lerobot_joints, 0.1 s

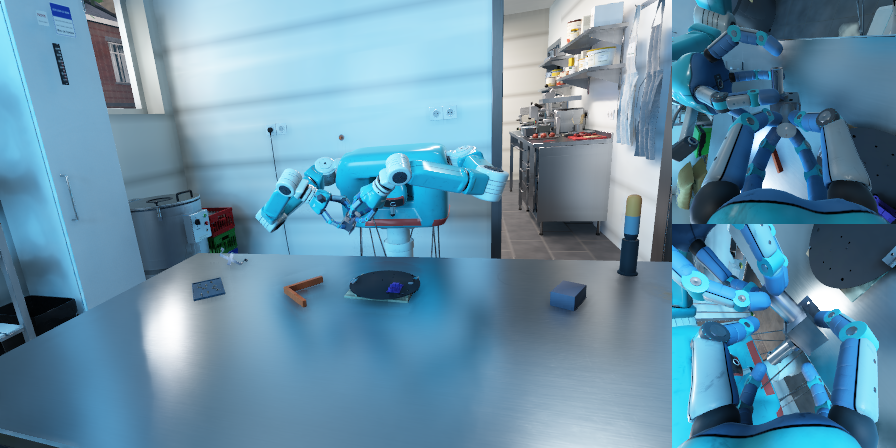R joints 53 40 -22 105 -72 89 -14, 408 -95 190, -27 75 -60, -30 -66 -69, 68, tips 0 -43 123, 50 0 123, 0 39 123, -40 0 123. L joints 82 32 -53 84 -64 72 -151, 449 -47 205, -27 -70 -66, -85 50 -18, 13, tips 0 16 122, 11 0 122, 0 -11 122, -15 0 123. Torso joints 334. Base. Camera 1599 291 483, -91 -32 -24, -31 95 -9
{"right_j1.pos": 53.2, "right_j2.pos": 39.8, "right_j3.pos": -22.4, "right_j4.pos": 104.7, "right_j5.pos": -71.5, "right_j6.pos": 89.4, "right_j7.pos": -13.9, "right_grip.pos": 54, "right_thumb_x.pos": 0.0, "right_thumb_y.pos": -42.6, "right_thumb_z.pos": 122.7, "right_index_x.pos": 49.8, "right_index_y.pos": 0.0, "right_index_z.pos": 123.1, "right_middle_x.pos": 0.0, "right_middle_y.pos": 39.2, "right_middle_z.pos": 123.0, "right_ring_x.pos": -39.6, "right_ring_y.pos": 0.0, "right_ring_z.pos": 123.3, "left_j1.pos": 81.6, "left_j2.pos": 32.4, "left_j3.pos": -53.1, "left_j4.pos": 84.3, "left_j5.pos": -64.5, "left_j6.pos": 71.6, "left_j7.pos": -151.4, "left_grip.pos": 11, "left_thumb_x.pos": 0.0, "left_thumb_y.pos": 15.5, "left_thumb_z.pos": 121.5, "left_index_x.pos": 11.4, "left_index_y.pos": 0.0, "left_index_z.pos": 122.3, "left_middle_x.pos": 0.0, "left_middle_y.pos": -11.1, "left_middle_z.pos": 122.3, "left_ring_x.pos": -15.0, "left_ring_y.pos": 0.0, "left_ring_z.pos": 122.8, "t1.pos": 334.3, "forward.pos": 0.0, "left.pos": 0.0, "turn_left.pos": 0.0}

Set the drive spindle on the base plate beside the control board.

{"right_j1.pos": 53.1, "right_j2.pos": 39.8, "right_j3.pos": -22.4, "right_j4.pos": 104.7, "right_j5.pos": -71.5, "right_j6.pos": 89.4, "right_j7.pos": -13.9, "right_grip.pos": 47, "right_thumb_x.pos": 0.0, "right_thumb_y.pos": -37.6, "right_thumb_z.pos": 122.7, "right_index_x.pos": 49.0, "right_index_y.pos": 0.0, "right_index_z.pos": 123.6, "right_middle_x.pos": 0.0, "right_middle_y.pos": 34.2, "right_middle_z.pos": 123.0, "right_ring_x.pos": -34.5, "right_ring_y.pos": 0.0, "right_ring_z.pos": 123.3, "left_j1.pos": 81.5, "left_j2.pos": 32.5, "left_j3.pos": -53.0, "left_j4.pos": 84.4, "left_j5.pos": -64.3, "left_j6.pos": 71.6, "left_j7.pos": -151.4, "left_grip.pos": 0, "left_thumb_x.pos": -2.0, "left_thumb_y.pos": -15.5, "left_thumb_z.pos": 97.5, "left_index_x.pos": -23.6, "left_index_y.pos": 9.0, "left_index_z.pos": 91.3, "left_middle_x.pos": -7.0, "left_middle_y.pos": 18.9, "left_middle_z.pos": 98.3, "left_ring_x.pos": 27.0, "left_ring_y.pos": 7.0, "left_ring_z.pos": 82.8, "t1.pos": 334.4, "forward.pos": 0.0, "left.pos": 0.0, "turn_left.pos": 0.0}
